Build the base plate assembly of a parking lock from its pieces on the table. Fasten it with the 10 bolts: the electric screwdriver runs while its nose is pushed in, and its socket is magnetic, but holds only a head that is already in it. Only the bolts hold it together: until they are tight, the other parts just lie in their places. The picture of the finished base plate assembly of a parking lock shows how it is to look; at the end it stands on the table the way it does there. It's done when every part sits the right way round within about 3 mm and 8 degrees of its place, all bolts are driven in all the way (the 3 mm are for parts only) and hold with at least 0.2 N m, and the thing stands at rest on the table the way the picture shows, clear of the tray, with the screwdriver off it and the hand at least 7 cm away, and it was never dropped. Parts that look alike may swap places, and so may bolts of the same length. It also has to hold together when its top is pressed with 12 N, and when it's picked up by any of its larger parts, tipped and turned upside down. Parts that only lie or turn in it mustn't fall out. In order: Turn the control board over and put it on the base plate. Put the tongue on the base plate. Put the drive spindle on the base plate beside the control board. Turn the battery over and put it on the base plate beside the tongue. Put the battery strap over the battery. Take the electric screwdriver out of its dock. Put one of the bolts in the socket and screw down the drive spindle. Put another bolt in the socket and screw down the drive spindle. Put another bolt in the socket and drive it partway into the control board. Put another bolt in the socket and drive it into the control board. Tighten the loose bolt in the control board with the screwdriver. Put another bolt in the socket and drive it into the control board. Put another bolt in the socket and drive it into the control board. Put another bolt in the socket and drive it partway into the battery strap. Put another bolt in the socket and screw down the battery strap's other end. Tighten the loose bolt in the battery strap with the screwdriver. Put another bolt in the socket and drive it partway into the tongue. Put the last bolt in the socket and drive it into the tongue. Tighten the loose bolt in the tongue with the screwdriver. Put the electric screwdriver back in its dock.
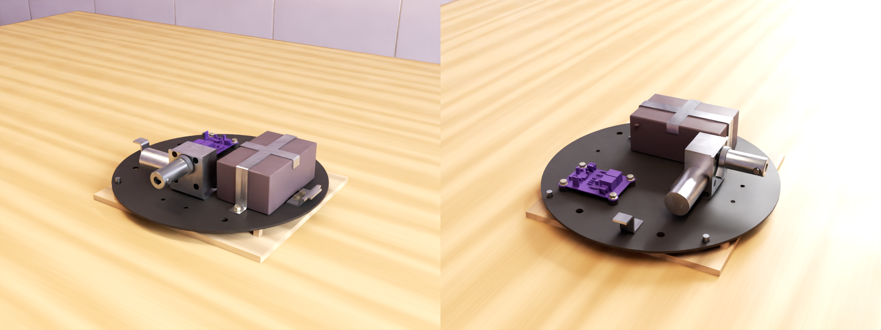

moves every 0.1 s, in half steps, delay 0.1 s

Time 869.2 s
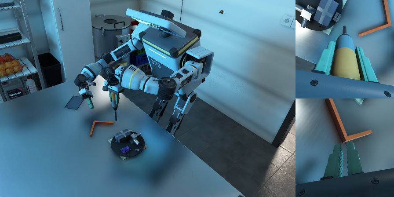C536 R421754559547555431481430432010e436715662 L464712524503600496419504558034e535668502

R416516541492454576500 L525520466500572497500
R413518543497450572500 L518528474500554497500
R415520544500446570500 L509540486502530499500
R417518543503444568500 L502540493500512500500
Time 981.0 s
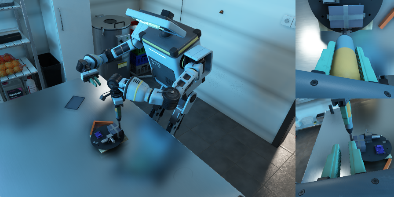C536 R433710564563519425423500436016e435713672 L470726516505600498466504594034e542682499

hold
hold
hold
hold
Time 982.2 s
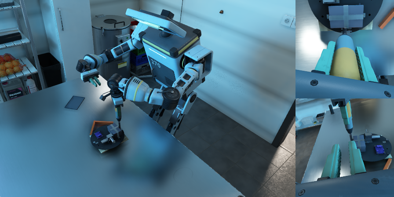C536 R433710564563519425423500436016e435713672 L470726516505600498466504594034e542682499

hold
hold
hold
hold
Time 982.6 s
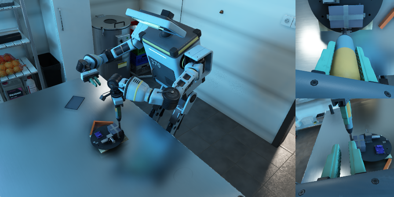C536 R433710564563519425423500436016e435713672 L470726516505600498466504594034e542682499

hold
hold
hold
hold
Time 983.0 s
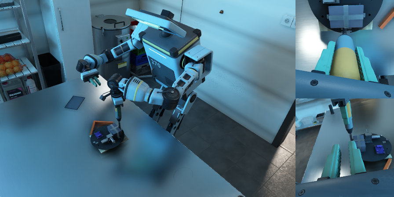C536 R433710564563519425423500436016e435713672 L470726516505600498466504594034e542682499

hold
hold
hold
hold
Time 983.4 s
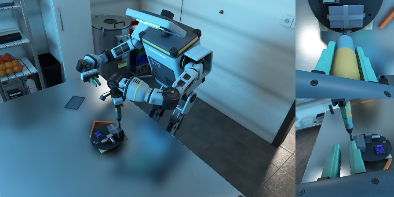C536 R433710564563519425423500436016e435713672 L470726516505600498466504594034e542682499

hold
hold
hold
hold
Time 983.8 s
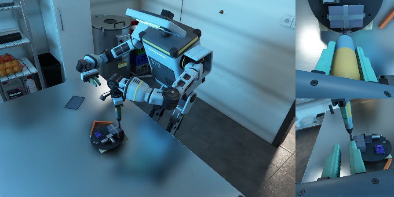C536 R433710564563519425423500436016e435713672 L470726516505600498466504594034e542682499

hold
hold
hold
hold
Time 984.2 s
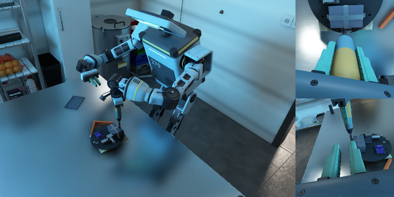C536 R433710564563519425423500436016e435713672 L470726516505600498466504594034e542682499

hold
hold
hold
hold
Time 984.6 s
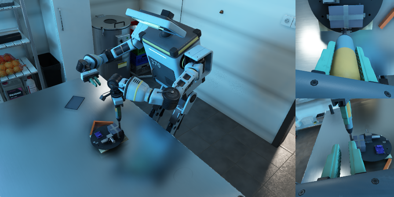C536 R433710564563519425423500436016e435713672 L470726516505600498466504594034e542682499

hold
hold
hold
hold
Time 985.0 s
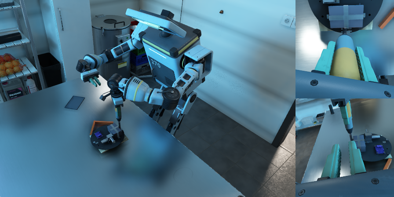C536 R433710564563519425423500436016e435713672 L470726516505600498466504594034e542682499

hold
hold
hold
hold
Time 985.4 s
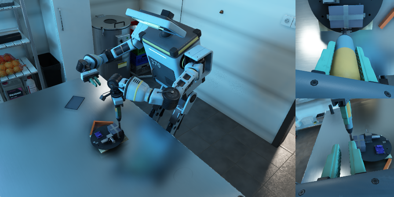C536 R433710564563519425423500436016e435713672 L470726516505600498466504594034e542682499

hold
hold
hold
hold
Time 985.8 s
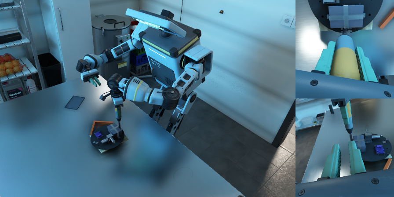C536 R433710564563519425423500436016e435713672 L470726516505600498466504594034e542682499

hold
hold
hold
hold
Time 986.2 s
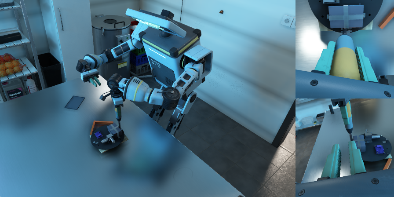C536 R433710564563519425423500436016e435713672 L470726516505600498466504594034e542682499

hold
hold
hold
hold
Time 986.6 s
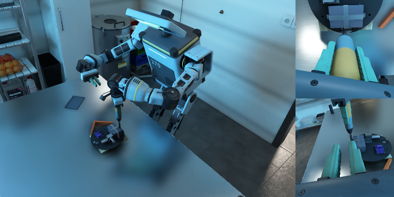C536 R433710564563519425423500436016e435713672 L470726516505600498466504594034e542682499

hold
hold
hold
hold
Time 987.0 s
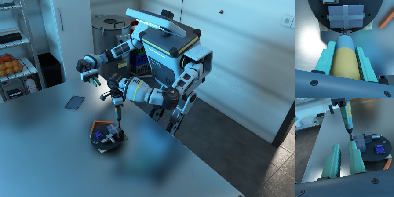C536 R433710564563519425423500436016e435713672 L470726516505600498466504594034e542682499

hold
hold
hold
hold
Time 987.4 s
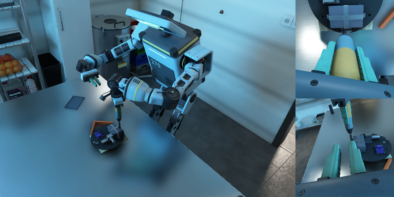C536 R433710564563519425423500436016e435713672 L470726516505600498466504594034e542682499

hold
hold
hold
hold
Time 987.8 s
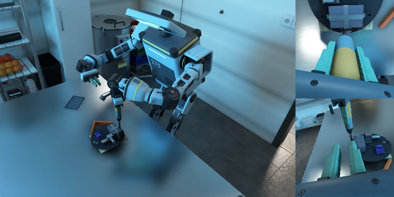C536 R433710564563519425423500436016e435713672 L470726516505600498466504594034e542682499

hold
hold
hold
hold
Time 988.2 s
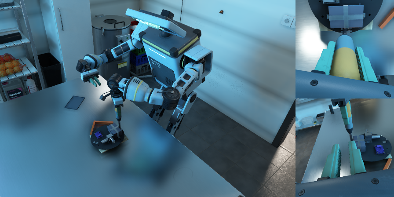C536 R433710564563519425423500436016e435713672 L470726516505600498466504594034e542682499

hold
hold
hold
hold
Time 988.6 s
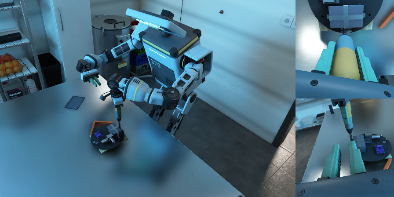C536 R433710564563519425423500436016e435713672 L470726516505600498466504594034e542682499

hold
hold
hold
hold
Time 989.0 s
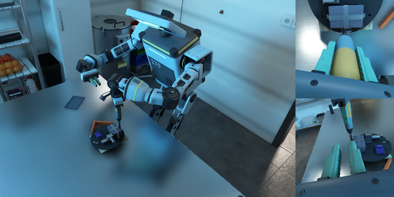C536 R433710564563519425423500436016e435713672 L470726516505600498466504594034e542682499

hold
hold
hold
hold
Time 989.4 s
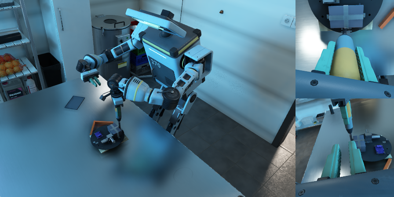C536 R433710564563519425423500436016e435713672 L470726516505600498466504594034e542682499

hold
hold
hold
hold
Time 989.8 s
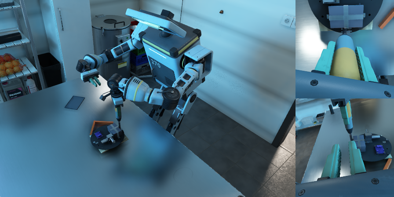C536 R433710564563519425423500436016e435713672 L470726516505600498466504594034e542682499

hold
hold
hold
hold
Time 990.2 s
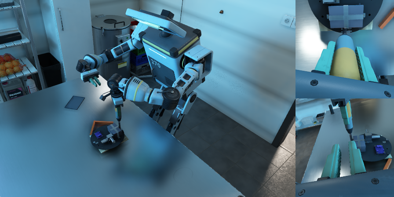C536 R433710564563519425423500436016e435713672 L470726516505600498466504594034e542682499

hold
hold
hold
hold
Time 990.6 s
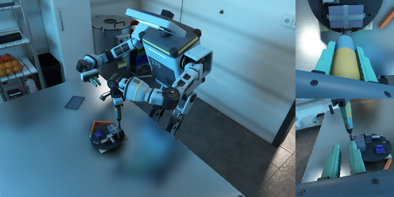C536 R433710564563519425423500436016e435713672 L470726516505600498466504594034e542682499

hold
hold
hold
hold
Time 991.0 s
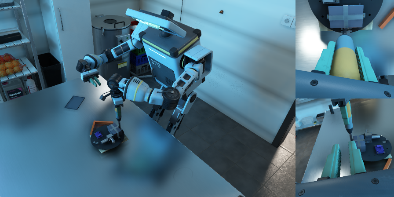C536 R433710564563519425423500436016e435713672 L470726516505600498466504594034e542682499

hold
hold
hold
hold
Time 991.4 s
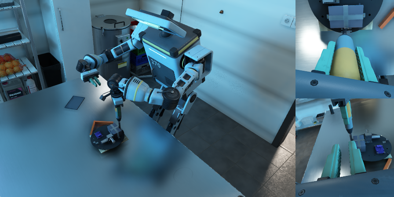C536 R433710564563519425423500436016e435713672 L470726516505600498466504594034e542682499

hold
hold
hold
hold
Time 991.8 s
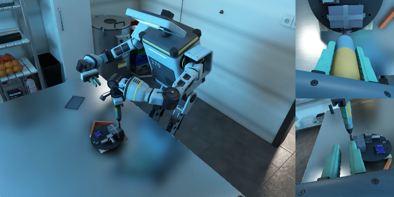C536 R433710564563519425423500436016e435713672 L470726516505600498466504594034e542682499

hold
hold
hold
hold
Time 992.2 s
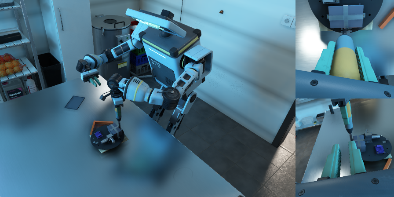C536 R433710564563519425423500436016e435713672 L470726516505600498466504594034e542682499

hold
hold
hold
hold
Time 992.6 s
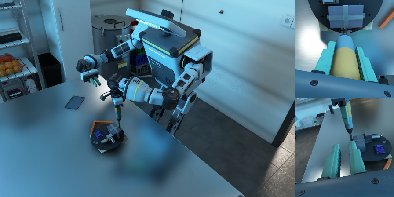C536 R433710564563519425423500436016e435713672 L470726516505600498466504594034e542682499

hold
hold
hold
hold
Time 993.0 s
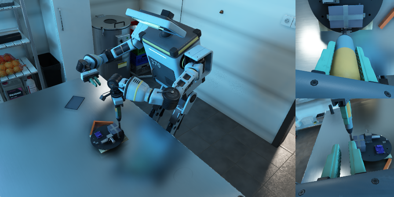C536 R433710564563519425423500436016e435713672 L470726516505600498466504594034e542682499

hold
hold
hold
hold
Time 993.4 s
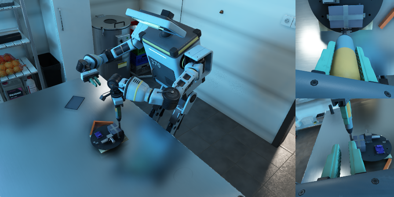C536 R433710564563519425423500436016e435713672 L470726516505600498466504594034e542682499

hold
hold
hold
hold
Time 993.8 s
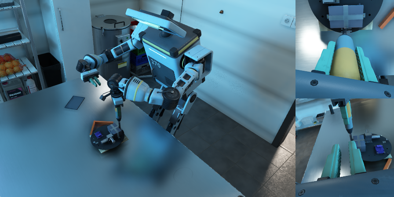C536 R433710564563519425423500436016e435713672 L470726516505600498466504594034e542682499

hold
hold
hold
hold
